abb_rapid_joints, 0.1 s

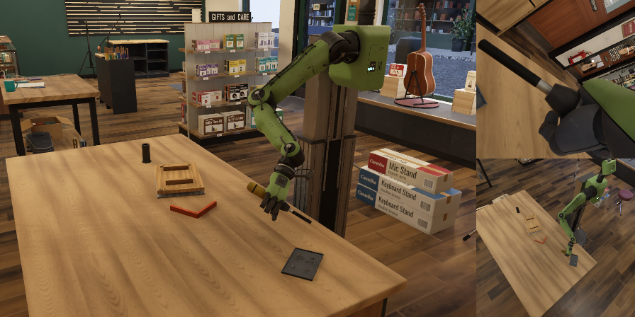R joints -19 55 87 -54 54, 360 -616 144, -15 -43 -89, 81 -57 14, 0, tips 35 65 102, 20 39 66, 6 37 66, -10 35 60. Torso joints 833. Base. Camera 1324 -1226 750, -83 44 -34, 46 89 1
MoveAbsJ [-18.8,55.4,87.5,-53.8,54.0], vmax, fine, tool0;
g_MoveTo 0.0;
Set_thumb [35.1,64.6,102.2];
Set_index [20.3,38.8,66.1];
Set_middle [5.9,37.3,66.4];
Set_ring [-9.5,34.8,60.2];
Set_torso [832.5];
Set_base [0.0,0.0,0.0];

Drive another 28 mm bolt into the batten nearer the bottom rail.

MoveAbsJ [-24.5,59.1,88.2,-53.2,61.5], vmax, fine, tool0;
Set_thumb [34.7,65.4,101.7];
Set_index [20.8,46.8,57.3];
Set_middle [6.3,45.4,60.5];
Set_ring [-10.7,41.9,53.5];
Set_base [-0.1,0.0,2.6];
